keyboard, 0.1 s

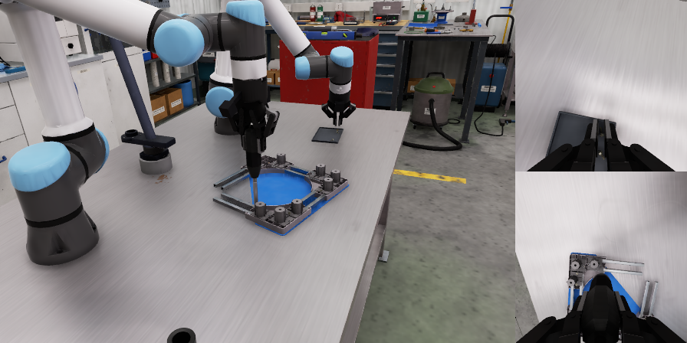R -23 322 833, 1 100 -1, -82 1 57, 34. L 290 477 1427, 6 92 38, 99 -1 -14, 7. Camera 1283, -2 43 90, 100 4 0

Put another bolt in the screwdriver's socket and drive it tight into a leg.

R> x9
